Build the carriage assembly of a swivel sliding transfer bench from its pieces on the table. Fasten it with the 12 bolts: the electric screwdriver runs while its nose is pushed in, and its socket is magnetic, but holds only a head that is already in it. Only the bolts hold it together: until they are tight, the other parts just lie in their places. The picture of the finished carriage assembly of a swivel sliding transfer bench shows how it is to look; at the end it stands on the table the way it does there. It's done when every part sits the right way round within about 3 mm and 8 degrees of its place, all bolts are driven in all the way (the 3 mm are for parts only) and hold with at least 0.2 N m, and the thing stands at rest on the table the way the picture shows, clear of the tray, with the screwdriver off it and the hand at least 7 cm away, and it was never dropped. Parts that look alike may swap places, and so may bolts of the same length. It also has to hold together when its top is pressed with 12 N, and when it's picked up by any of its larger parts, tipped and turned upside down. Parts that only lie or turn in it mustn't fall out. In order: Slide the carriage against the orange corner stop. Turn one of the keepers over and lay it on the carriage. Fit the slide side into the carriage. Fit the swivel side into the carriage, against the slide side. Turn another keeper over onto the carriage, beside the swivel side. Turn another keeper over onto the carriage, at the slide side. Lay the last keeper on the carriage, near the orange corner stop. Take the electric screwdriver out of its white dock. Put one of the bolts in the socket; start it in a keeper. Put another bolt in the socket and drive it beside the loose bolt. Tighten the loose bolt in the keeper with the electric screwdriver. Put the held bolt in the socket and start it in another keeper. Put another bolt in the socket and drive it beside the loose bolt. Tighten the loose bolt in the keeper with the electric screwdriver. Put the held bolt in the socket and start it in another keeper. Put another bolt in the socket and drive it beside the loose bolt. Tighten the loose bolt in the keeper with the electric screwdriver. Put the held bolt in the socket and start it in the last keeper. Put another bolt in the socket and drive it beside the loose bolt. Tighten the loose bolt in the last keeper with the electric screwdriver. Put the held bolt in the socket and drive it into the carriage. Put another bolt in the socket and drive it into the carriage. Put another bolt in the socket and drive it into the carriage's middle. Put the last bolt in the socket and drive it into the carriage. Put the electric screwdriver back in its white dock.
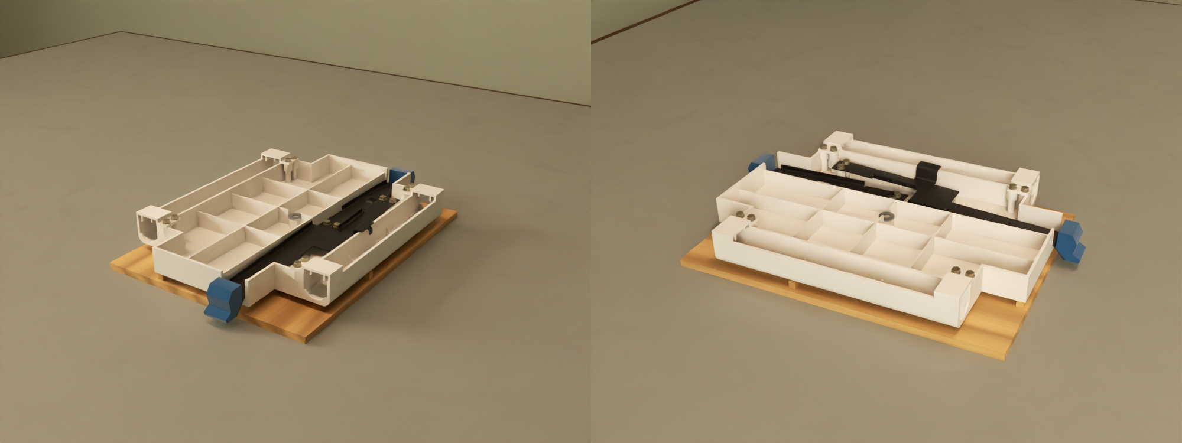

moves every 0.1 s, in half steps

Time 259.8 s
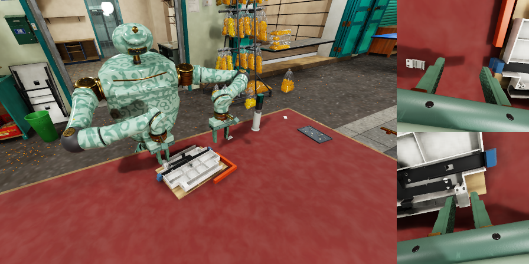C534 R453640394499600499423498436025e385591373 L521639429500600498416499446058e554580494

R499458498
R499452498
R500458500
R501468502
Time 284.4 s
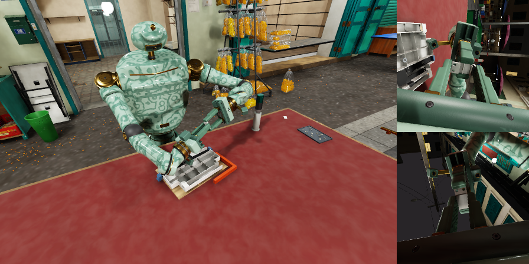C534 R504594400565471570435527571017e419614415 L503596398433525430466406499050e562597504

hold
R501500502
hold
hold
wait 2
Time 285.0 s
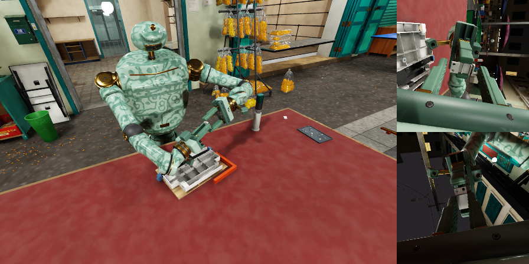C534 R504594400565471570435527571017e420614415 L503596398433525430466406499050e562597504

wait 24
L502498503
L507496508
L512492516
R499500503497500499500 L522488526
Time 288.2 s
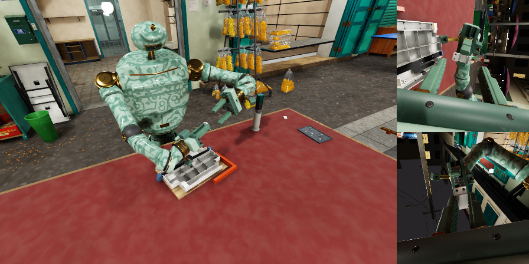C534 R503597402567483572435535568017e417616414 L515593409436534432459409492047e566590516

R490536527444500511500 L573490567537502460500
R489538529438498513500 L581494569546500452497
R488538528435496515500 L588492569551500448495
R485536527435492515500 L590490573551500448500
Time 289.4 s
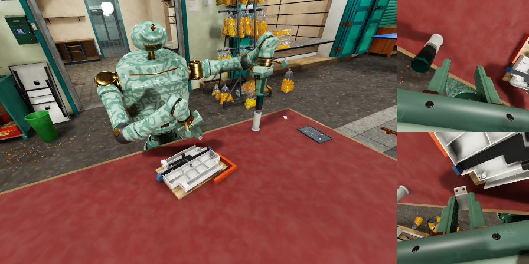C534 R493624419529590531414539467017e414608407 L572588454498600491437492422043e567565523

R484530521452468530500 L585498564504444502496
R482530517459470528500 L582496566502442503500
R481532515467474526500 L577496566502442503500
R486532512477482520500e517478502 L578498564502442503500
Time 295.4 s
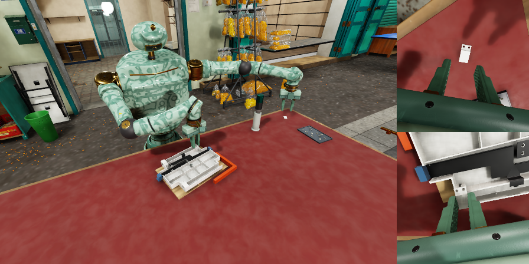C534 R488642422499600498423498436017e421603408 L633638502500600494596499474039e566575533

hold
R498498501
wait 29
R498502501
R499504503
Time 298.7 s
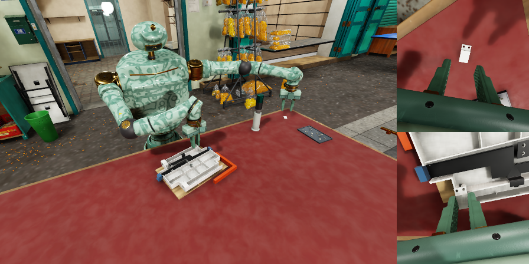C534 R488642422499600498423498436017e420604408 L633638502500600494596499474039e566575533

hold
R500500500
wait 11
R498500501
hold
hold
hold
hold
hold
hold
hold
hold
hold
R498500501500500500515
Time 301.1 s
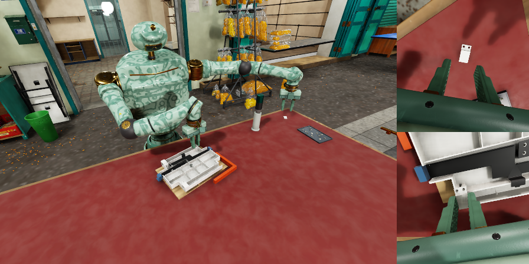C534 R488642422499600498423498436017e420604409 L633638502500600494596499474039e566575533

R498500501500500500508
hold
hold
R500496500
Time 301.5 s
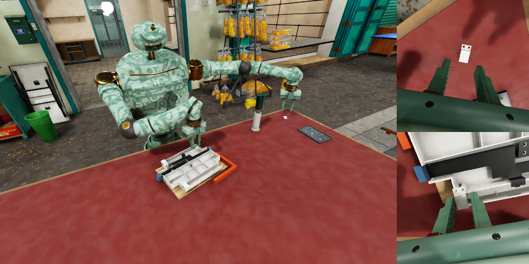C534 R487643422499600498423498436025e420604409 L633638502500600494596499474039e566575533

R500494500
R500488500
R500476500
R497464499
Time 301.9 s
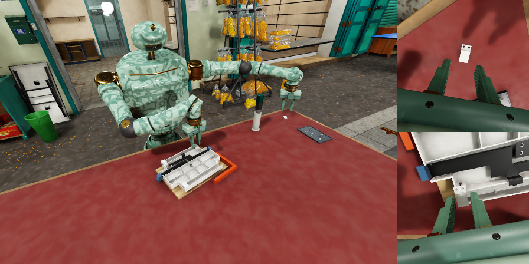C534 R488640422499600498423498436025e421601408 L633638502500600494596499474039e566575533

R497452499
R497452499
R500462500
R500476500
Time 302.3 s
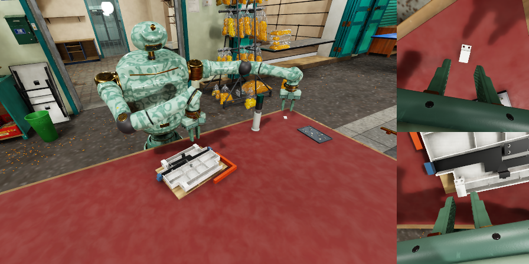C534 R487630422499600498423498436025e421593405 L633638502500600494596499474039e566575533

hold
hold
R498498501
hold
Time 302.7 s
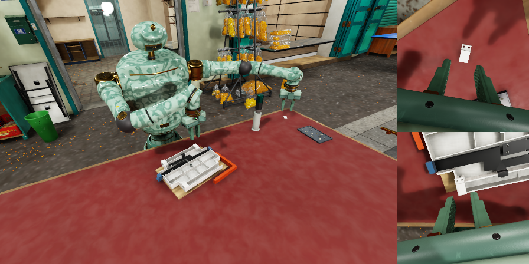C534 R487629422499600498423498436025e422592404 L633638502500600494596499474039e566575533

hold
R500500500
hold
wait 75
L498500501500500500497
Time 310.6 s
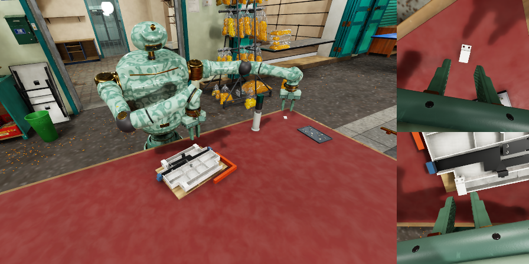C534 R487629422499600498423498436025e422592404 L633638502500600494596499474037e566575533

L498506501500500500507
L500512500500498500496
L502522499
L504530500501498502497
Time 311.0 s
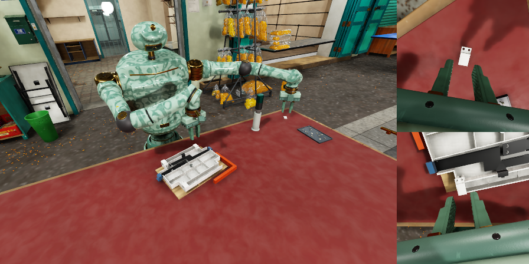C534 R487629422499600498423498436025e422592404 L633642502499600494597499475028e566576532

L503532501501496502500
L500532500
L500526500499498498500
L500518500
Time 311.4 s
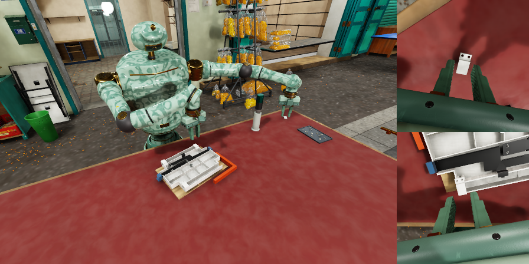C534 R487629422499600498423498436025e422592404 L633649502499600494597500476028e567579528

L500510500
L500506500
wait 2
L498498501500500500472
hold
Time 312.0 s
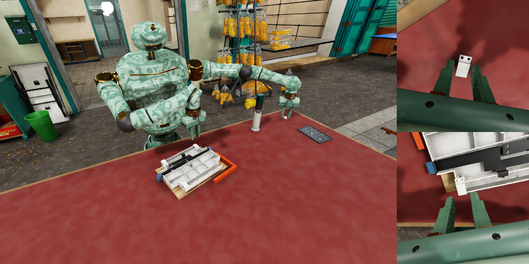C534 R487629422499600498423498436025e422592404 L633650502499600494597499477028e567579528

hold
hold
hold
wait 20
R495496499 L500492500
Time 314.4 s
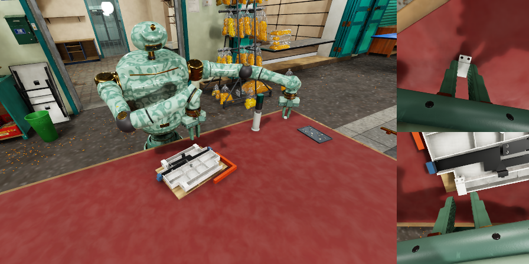C534 R487629422499600498423498436025e422592404 L633650502499600494597499477017e567579528

R485492495 L498484501
R471486489e475496484 L496470500
R454480485 L491452496
R445476481 L484434493
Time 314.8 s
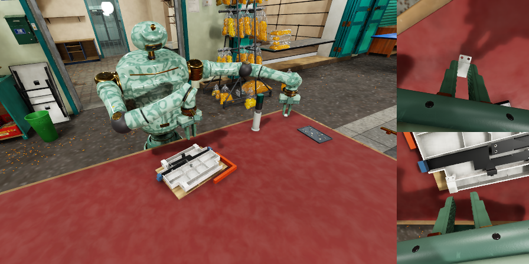C534 R481626420499600498423498436025e416591401 L633644501499600494597499477017e566576531

R445474476 L481422490
R456478479 L474414487
R471486486 L469410486
R484492493 L465408483
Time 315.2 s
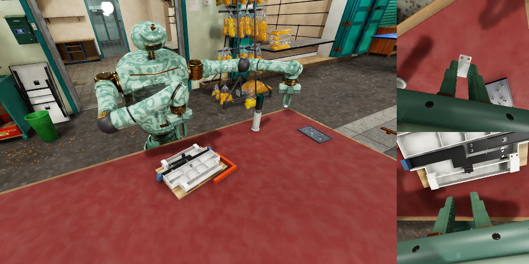C534 R472622415499600498423498436025e407587395 L627625498500600494597499477017e565572539

L464406482
L464406482
L466404481
L461410476
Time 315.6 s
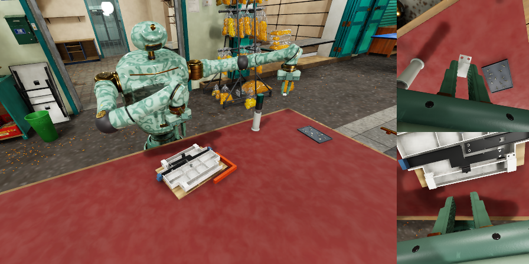C534 R471621415499600498423498436025e407586395 L620604494500600494597499477017e564569540

L455420473
L446436466
L437456458
L425476451
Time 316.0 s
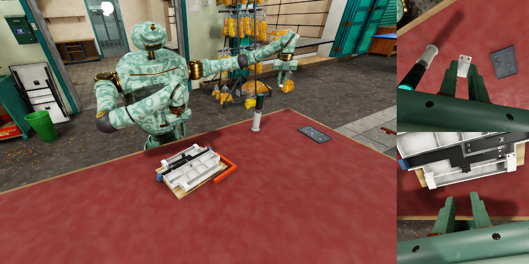C534 R471622415499600498423498436025e407586395 L608590487500600494597499477017e565567539

L415490445
L410498443
L407498447
L408500452
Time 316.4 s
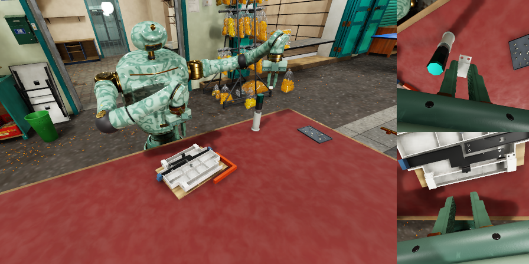C534 R471622415499600498423498436025e407586395 L589589475500600494597499477017e565567538

L404502449
L402502450
L404502449e505488469
Re500506500 L407504450
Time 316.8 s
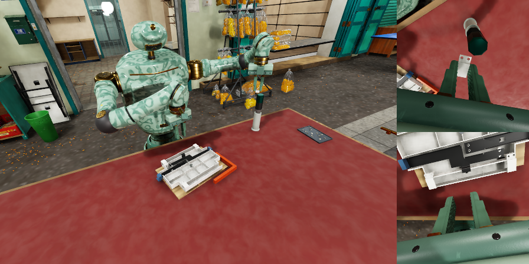C534 R471622415499600498423498436025e406586396 L571589466500600494597499477017e566566533

L409508453e506488458
L409514451
L409514453
L412526451499498503500
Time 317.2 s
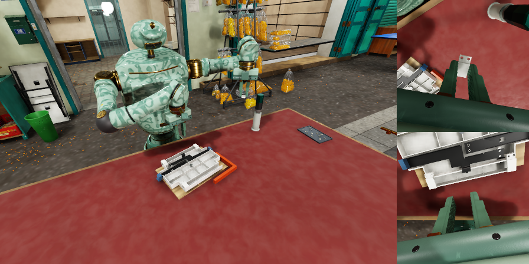C534 R471621415499600498423498436025e406587396 L549591454499600494597499477017e567564522

L421534446499496503500
L430542439502488503500
L442542432502478503500e494500421
L454542425501472502500
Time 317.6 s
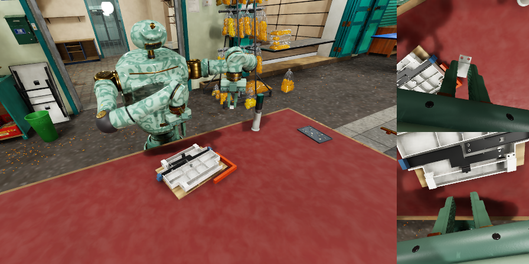C534 R471622415499600498423498436025e407587396 L534600441499600496599501487017e566564505

L465542419499466503500
L467542418499460503500
L467548418501458502500
L467550415501460502500
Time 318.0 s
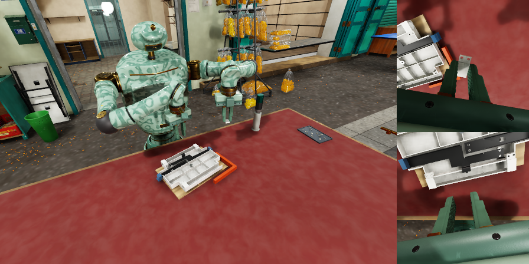C534 R471621415499600498423498436025e407587395 L527610423499600497599502516017e562566487

L468552412501460502500
L467552415501458502500
L468554419500460500500
L470556423500462500500
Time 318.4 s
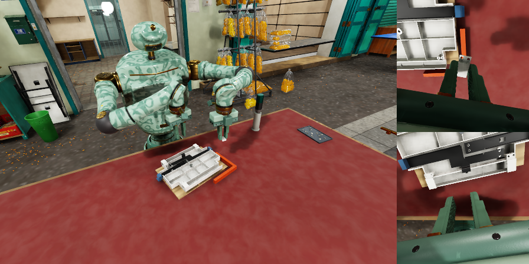C534 R471621415499600498423498436025e407587395 L521620406498600499591502541017e552569470

L470554427500464500500
L475552441500470500500
L484550456500480500500
L492540474497488499500
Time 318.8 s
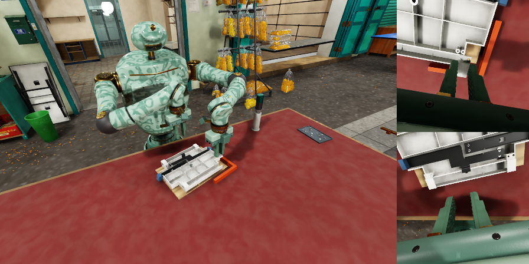C534 R471622415499600498423498436025e407587395 L516632391499600500578501563017e542575459

L496526489
L498514497
L500506500
hold
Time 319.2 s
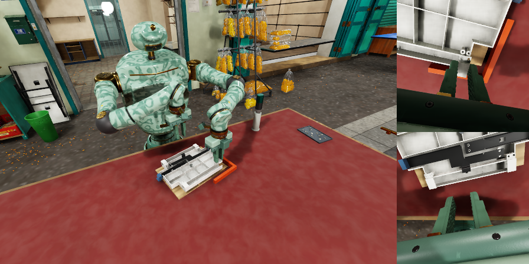C534 R471622415499600498423498436025e407587395 L515636389499600499576501565017e541577458

hold
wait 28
L498500501502500499500
L500502500
L500508500
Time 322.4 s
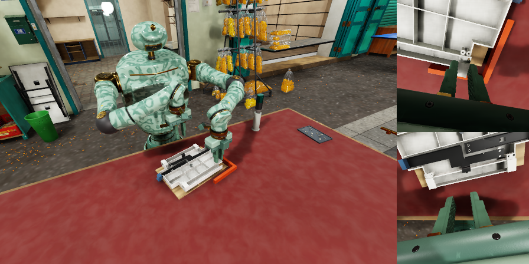C534 R471622415499600498423498436025e407587395 L515637389499600500576501565017e540577457

L500512500
L498514501502502499500
L499516503
L501514502
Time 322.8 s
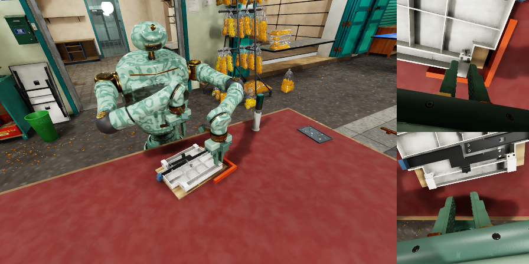C534 R471622415499600498423498436025e407587395 L515640389500600501577500564017e539579457

L500510500
hold
hold
hold
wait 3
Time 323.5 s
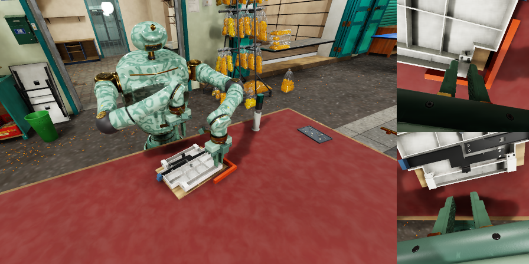C534 R471622415499600498423498436025e407587395 L515642389500600501577500564017e539580457

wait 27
L501500502
L501502502
L501502502
hold
hold
hold
hold
hold
hold
hold
hold
hold
hold
hold
hold
hold
hold
L499502503
hold
hold
L501502502
hold
hold
hold
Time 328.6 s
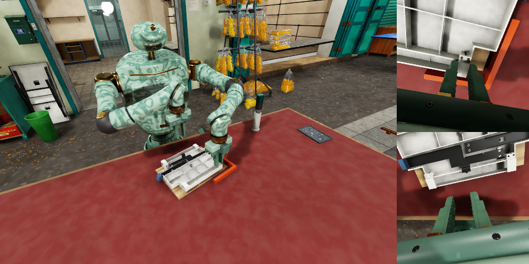C534 R471622415499600498423498436025e407587395 L516642389500600501577500564017e539580457

hold
hold
L501502502500498500515
L501502502500498500508
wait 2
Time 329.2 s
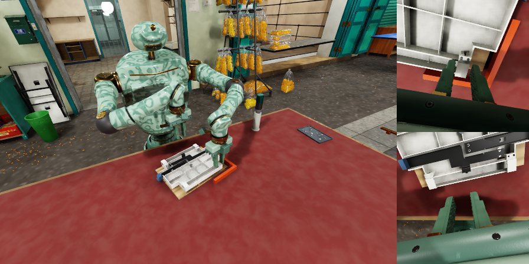C534 R471622415499600498423498436025e407587395 L516642389500600501576500565025e539580457

hold
L498494501
L498490501
L500480500
L502470499
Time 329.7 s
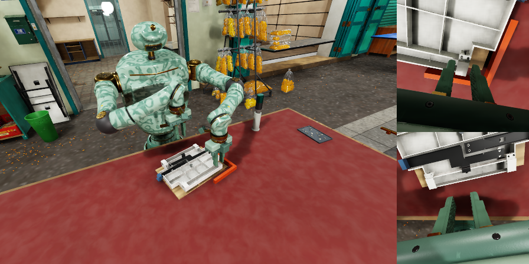C534 R471622415499600498423498436025e407587395 L516640389500600501576500565025e540579457

L502460499
L500452500
L498456501
L499466503
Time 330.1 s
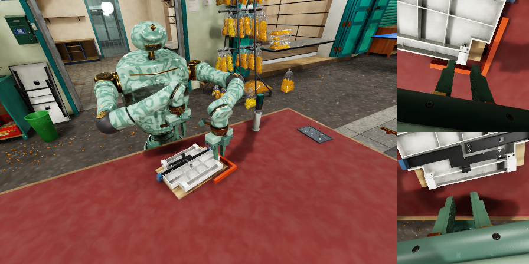C534 R471621415499600498423498436025e407587395 L516631389500600500576500565025e540574457

L501480502
L500492500
hold
hold
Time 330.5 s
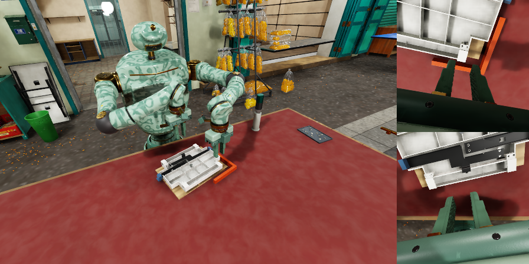C534 R471622415499600498423498436025e407587395 L516628389500600501576500565025e540572457

hold
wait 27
R498498501500500500505
R503494505 L505496504
R510486510 L514492508
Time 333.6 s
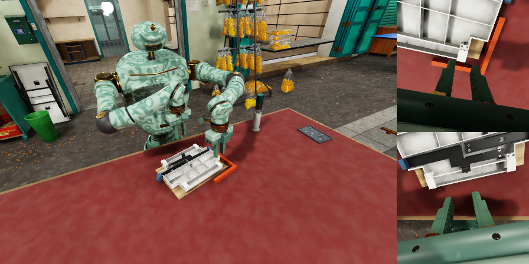C534 R472621415499600498423498436030e407586395 L516628389500600501576500565025e540572457

R518472520 L530488515
R527458526500500500510 L545484522
R536446535 L559480531
R545436539500500500508 L572478537
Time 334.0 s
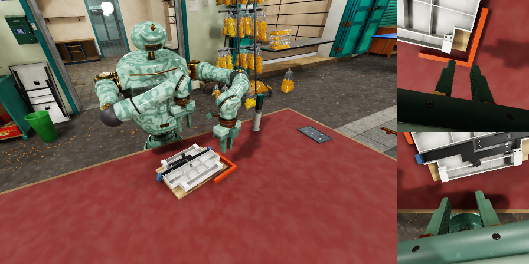C534 R478612420499600498423498436040e414578397 L526625394500600500576500565025e547571463

R549430541 L575476538
R552430542500500500506 L575476538
R545436539 L567478533
R537442536501500497500 L557482527500500500500
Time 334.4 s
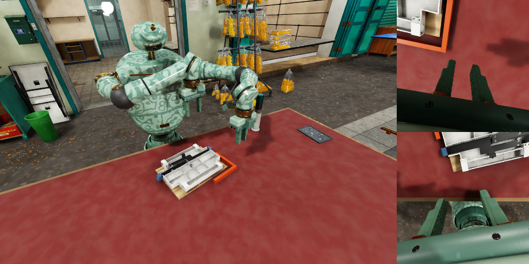C534 R489598429498600498423497436054e426563405 L542620402499600500576500565025e554569473

R526456529 L544486521
R515472519 L530490515
R509486511 L516494507
R503494505500500500505 L504496502
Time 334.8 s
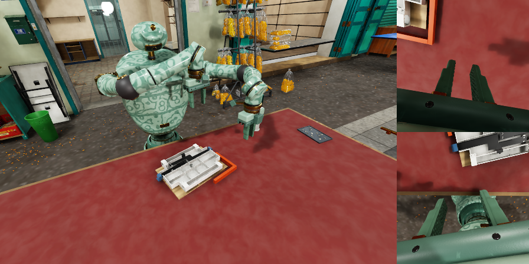C534 R493591434499600499423498436054e430557409 L549618405499600500576500565025e557568477

R498498501
hold
R498500501500500500497
hold
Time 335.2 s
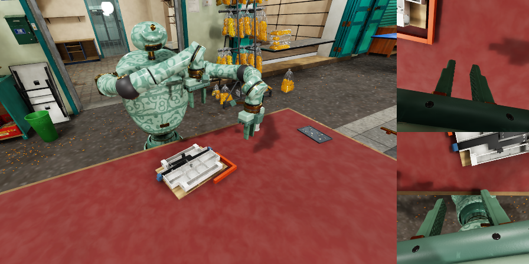C534 R493591434499600499423498436056e430557409 L549618405500600500576500565025e557568477

hold
R500498500
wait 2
B500501500
B500505500
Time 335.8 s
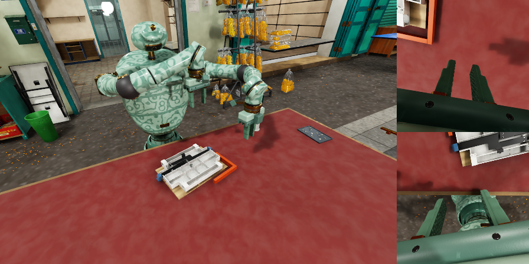C534 R493591434499600499423498436056e430557409 L550618405500600500576500565025e557568477

B500512500
B500520500
B500527500
B499533500
